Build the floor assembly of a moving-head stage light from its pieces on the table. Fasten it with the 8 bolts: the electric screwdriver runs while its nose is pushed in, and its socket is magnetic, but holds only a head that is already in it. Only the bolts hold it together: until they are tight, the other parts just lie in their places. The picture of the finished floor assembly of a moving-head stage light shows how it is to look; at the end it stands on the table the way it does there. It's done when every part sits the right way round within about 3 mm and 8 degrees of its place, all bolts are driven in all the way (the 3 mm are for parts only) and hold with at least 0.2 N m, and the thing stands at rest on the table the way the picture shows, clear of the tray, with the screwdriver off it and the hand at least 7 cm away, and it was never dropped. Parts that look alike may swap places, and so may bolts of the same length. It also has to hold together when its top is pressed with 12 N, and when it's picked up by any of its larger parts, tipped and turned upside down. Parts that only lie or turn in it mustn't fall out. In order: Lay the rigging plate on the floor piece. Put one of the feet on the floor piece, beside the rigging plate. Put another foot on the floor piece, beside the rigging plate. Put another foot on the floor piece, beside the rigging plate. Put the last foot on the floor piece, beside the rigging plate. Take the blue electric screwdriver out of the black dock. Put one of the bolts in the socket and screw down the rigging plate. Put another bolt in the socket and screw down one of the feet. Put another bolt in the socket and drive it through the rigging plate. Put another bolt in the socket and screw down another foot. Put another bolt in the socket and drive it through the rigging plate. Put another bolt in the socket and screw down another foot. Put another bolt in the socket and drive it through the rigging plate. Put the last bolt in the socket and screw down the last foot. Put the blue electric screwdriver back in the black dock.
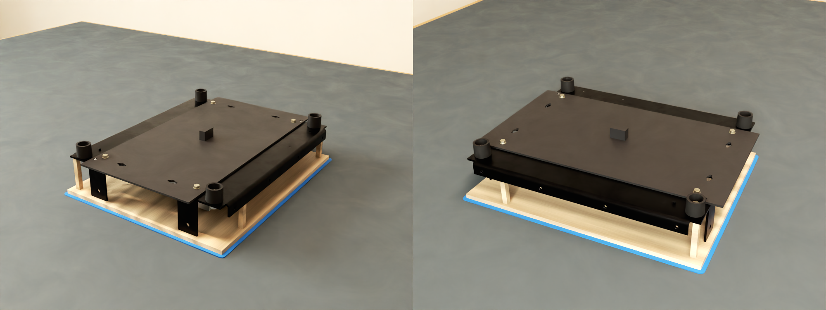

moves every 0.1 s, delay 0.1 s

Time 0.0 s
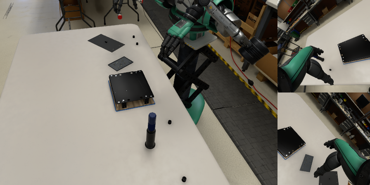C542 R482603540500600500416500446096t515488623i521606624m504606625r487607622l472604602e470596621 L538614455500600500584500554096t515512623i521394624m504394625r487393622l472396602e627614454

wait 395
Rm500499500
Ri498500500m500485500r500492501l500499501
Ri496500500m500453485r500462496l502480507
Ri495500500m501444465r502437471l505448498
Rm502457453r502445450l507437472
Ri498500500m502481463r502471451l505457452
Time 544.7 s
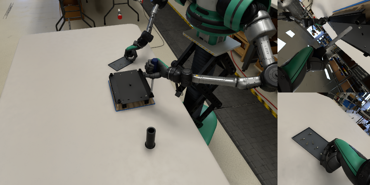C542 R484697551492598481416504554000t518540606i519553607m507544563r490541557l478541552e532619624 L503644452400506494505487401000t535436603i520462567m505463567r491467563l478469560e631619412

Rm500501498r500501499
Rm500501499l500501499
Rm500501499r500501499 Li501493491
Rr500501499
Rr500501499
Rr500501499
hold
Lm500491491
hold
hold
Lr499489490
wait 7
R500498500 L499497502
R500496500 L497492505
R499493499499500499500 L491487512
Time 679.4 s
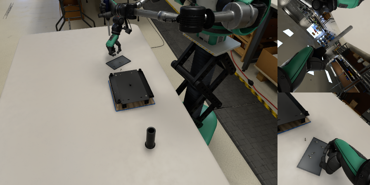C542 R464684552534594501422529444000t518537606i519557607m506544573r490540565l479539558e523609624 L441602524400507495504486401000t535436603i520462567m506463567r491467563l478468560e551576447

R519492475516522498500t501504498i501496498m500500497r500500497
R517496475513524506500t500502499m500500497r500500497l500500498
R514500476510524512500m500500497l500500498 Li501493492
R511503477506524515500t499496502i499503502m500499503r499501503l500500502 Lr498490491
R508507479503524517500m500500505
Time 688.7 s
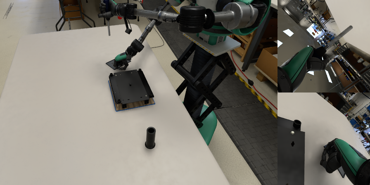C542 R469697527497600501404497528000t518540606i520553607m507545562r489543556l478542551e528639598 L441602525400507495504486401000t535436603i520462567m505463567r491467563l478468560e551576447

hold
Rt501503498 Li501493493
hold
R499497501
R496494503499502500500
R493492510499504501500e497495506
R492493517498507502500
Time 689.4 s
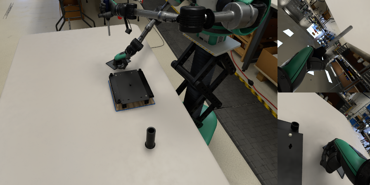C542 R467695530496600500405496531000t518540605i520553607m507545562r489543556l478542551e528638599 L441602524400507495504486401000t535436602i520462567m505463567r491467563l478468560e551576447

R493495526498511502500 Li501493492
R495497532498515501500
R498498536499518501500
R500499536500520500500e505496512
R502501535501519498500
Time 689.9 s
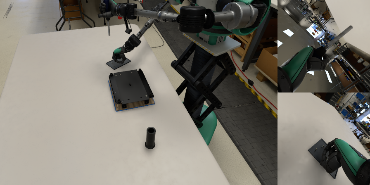C542 R465694547495600499418496558000t518540605i520553607m507545562r489543556l478542551e530635606 L441602525400507495504486401000t535436602i520462567m505463567r491467563l478468560e550576447

R503503532502517497500
R504505526502514498500
R504508520502510498500
R502509511502505499500
R501508504501502500500t500503499i500497498
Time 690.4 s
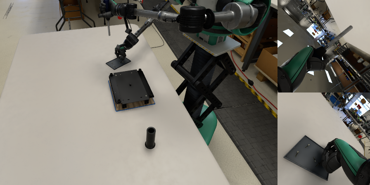C542 R467697557498600502430497571000t518540606i520553607m507545562r489543556l478542551e532635608 L441602525400507495504486401000t535436602i520462567m505463567r491467563l478468560e551576447

Rt500501500i500499500
Rt500499500i500501500 Li500493492
R500500500t500498500i500502500
Rt500497500i500503500
Rt500495500i499506500m500499503r500498502l500499502
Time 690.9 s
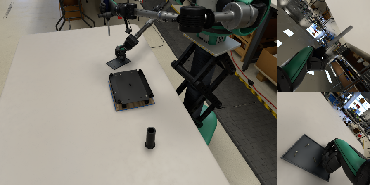C542 R467699557498600502430497572000t518537606i519555607m507545562r489543556l478542551e533635608 L441602525400507495504486401000t535436602i520462567m505463567r491467563l478468560e550576447

Rm500498507r500499504l500499503
Ri499504500m500499508r500498507l501498506
Rt500499501m500499507l501499504 Li501493492m500491491
R501498500m500500505r500500504
R501497500m500500502r500500502l500500502
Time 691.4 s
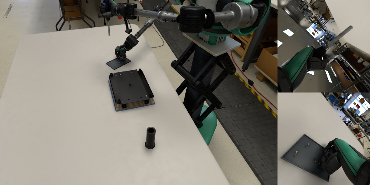C542 R467698557497600502430497572002t518534606i518560608m507543572r490541563l478540556e533635608 L441602525400507495504486401000t535436602i520462567m506463567r491467563l478468560e550576447

R500495500m500500502r500500502
R500493500
Rr500500502l500500502
hold
Rr500499501 Lr498490490
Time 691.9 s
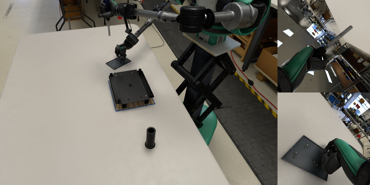C542 R467697557498600502430497572002t518534607i518560608m507543574r490540566l479539560e532635609 L441602525400507495504486401000t535436602i520462567m506463567r490467563l478468560e550576447

Rl501499501
hold
hold
Ll499491486
hold
Lr499490490
hold
hold
hold
Lm500491492l500490486
hold
hold
hold
hold
hold
hold
hold
Li501494491
Lm499491492r499490490
hold
hold
Li501493492
hold
hold
hold
hold
hold
hold
Ll500490487
hold
hold
hold
hold
Lm500491492
hold
hold
hold
Ll499490487
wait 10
Li500493493
hold
hold
Lm500491491
Li501493492
hold
hold
hold
Rt500501500i500499500
R501497500500498499500t500501499
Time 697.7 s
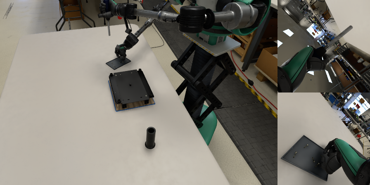C542 R467697557498600502430497572002t518534607i518560608m507543574r490540566l479539560e532635609 L441602525400507495504486401000t535436602i520462567m506463567r491467563l478468560e550576447

R501494500501496498500t500504498i500497499m500501498r500500498l500501498
R502491500501491496500t500505498i501495498m500500497r500500497l501500497
R503489499501485494500t500505498m500500497l501500497
R503488500501480491500m500500497r500500497l501500497
R504486499501476489500t500497502i500503502m499500502r500500502l500500502e491477517
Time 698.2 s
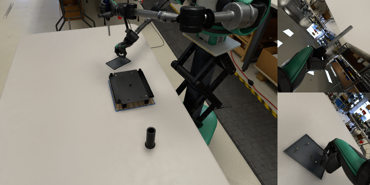C542 R468692557506600505417502556000t518540604i519555606m507543570r490540563l479539557e531630613 L441602525400507495504486401000t535436602i520462567m506463567r491467563l478468560e550576447

R504486499500474488500i499503502r500500502
R503486499499473488500m500500502r500501503
R502488499498473487500m500500502r500500502
R500488497497473488500
R498489496495474488500
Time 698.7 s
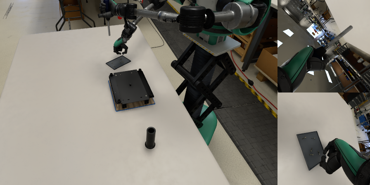C542 R470685556525596511403525507000t518536607i518558608m506543573r490540566l479539559e526618621 L441602525400507495504486401000t535436602i520462567m506463567r491467563l478468560e551576447

R496491495493474489500 Lm499491492
R494492494492474490500
R492494494491473491500
R491496493490473492500
R490498493489474493500
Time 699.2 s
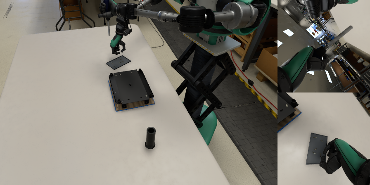C542 R467682553536592513418538458000t518536607i518558608m506543574r490540566l479539559e523613622 L441602525400507495504486401000t535436602i520462567m505463567r491467563l478468560e551576447

R491500493487474495500
R491502494486474497500
R492504495486474499500
R492506496486474501500
R492508496486474502500
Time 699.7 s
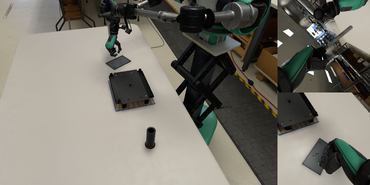C542 R463684550536593508445528421000t518536607i518558608m506543574r490540566l479539559e521617618 L441602525400507495504486401000t535436602i520462567m505463567r491467563l478468560e551576447

R492509496486474504500
R492510496487474506500 Lm500491491
R493511497488474507500 Li501494492
R495513497489476507500
R495513497491480507500 Ll499490486
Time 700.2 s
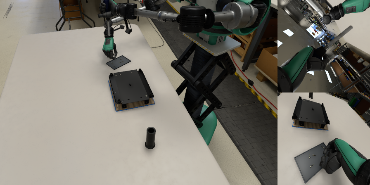C542 R458690548526597500486504401000t518536607i518558608m506543574r490540566l479539559e519624608 L441602525400507495504486401000t535436602i520462567m505463567r491467563l478468560e551576447

R497513498494486506500
R499512499497492504500
R501509500
hold
R500500500
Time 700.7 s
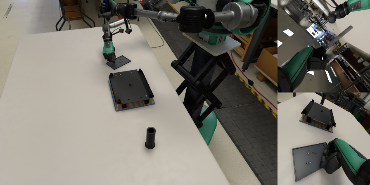C542 R457695547520598498499498400000t518536607i518558608m506543574r490540566l479539559e518627604 L441602525400507495504486401000t535436602i520462567m505463567r491467563l478468560e551576447

hold
Li501493492m500491492
Ll500490486
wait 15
Ll499490487
hold
hold
hold
hold
hold
hold
hold
Lm499491492
hold
Li500493492
hold
hold
hold
hold
Li501493492
hold
hold
Lm500491492
hold
hold
hold
R503500500
R508501499500499500500
R514504499500498500500
R519508500500497500500
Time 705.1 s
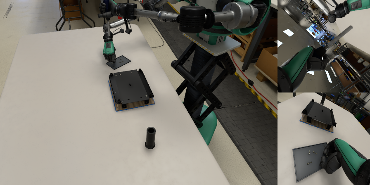C542 R460696547521598498501498400000t518536607i518558608m506543574r490540566l479539559e519627605 L441602524400507495504486401000t535436602i520462567m505463567r491467563l478468560e551576447

R517510500499497500500
R510509499
R503507499 Ll500490486
hold
R501503500 Li501493492
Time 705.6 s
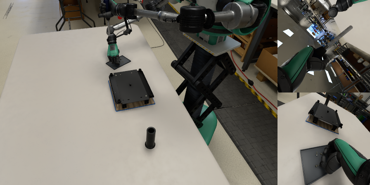C542 R465699547520598498503497400000t518536606i518558608m506543574r490540566l479539559e522628607 L441602525400507495504486401000t535436602i520462567m505463567r491467563l478468560e551576447

hold
Rt499499501 Lm500491491
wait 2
Rt499502501i500497500 Lr498490491
Rt499504501i500495500
hold
Rt500502501i501495500
Rt500502501
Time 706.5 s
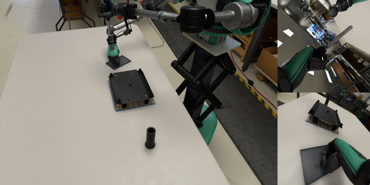C542 R465699547520598498503497400000t518540606i519554608m506543574r490540566l479539559e522628607 L441602525400507495504486401000t535436602i520462567m506463567r490467563l478468560e551576447

Rt500498501i500500501
Rt500500499i500499499r500500499 Lm500491492
R501502500t500503498i500497497m500500497r500500497l500500498
R500500500i501496497
R500498500i501496498m500500497r500500497l501500497 Lr499490490l499490487
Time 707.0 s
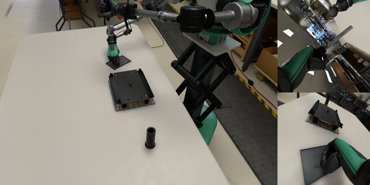C542 R465699547521598498503497400000t518540605i519553607m506543572r490540564l479539558e522628607 L441602524400507495504486401000t535436602i520462567m506463567r490467563l478468560e551576447

R500496500m500500497r500500497
R500492500t501504498m500500497l501501497
R500491501m500500497r500500497
R501494501m500500497l500500498
R501498500m500500497r500501497l500500498
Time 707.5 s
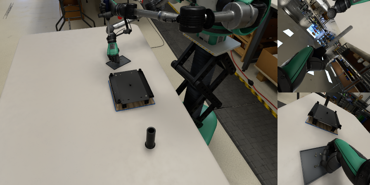C542 R465696547521598498503497400000t518540605i520552607m506543567r490540560l479540554e522627608 L441602525400507495504486401000t535436602i520462567m506463567r491467563l478468560e551576447

Rm500500497l500500498
Rm500500497r500501498
Rm500501498r500501498l500501499 Lm499491492
Rl500501499
Rm500502499r500501499
Rr500501499l500501499
hold
Rr499501499
Ri501495497
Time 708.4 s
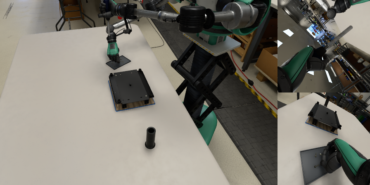C542 R465696547521598498503497400000t518540605i520552607m506545563r490542556l478542551e522627608 L441602525400507495504486401000t535436602i520462567m505463567r491467563l478468560e551576447

Lr499490490
Rr500501500
hold
hold
hold
R500498500 L501499501500501500500m500491491
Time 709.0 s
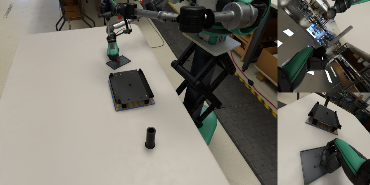C542 R465696547521598498503497400000t518540605i520552607m506545563r490543556l478542551e522627608 L441602525400507495504486401000t535436602i520462567m505463567r491467563l478468560e551576447

R500495500 L500499502500504500500
R500493500500500499500 L500499503501507500500
R499492499499501498500 L500498505502511500500
R498491497498502496500 L500498506501512500500
R498489496497503495500 L500498504501510500500
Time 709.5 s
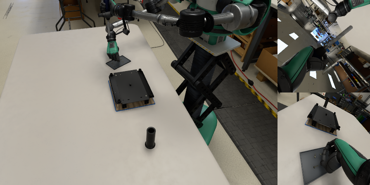C542 R464693546525597496501495400000t518540605i520552607m506545563r490543556l478542551e521627608 L441601527401506510489487401000t535436602i520462567m505463567r491467563l478468560e551581447

R498487496496504494500 L500499503501507500500
R497487496495505492500
R497486496494505491500
R497485495494506490500
R497485495493507489500 L501499500
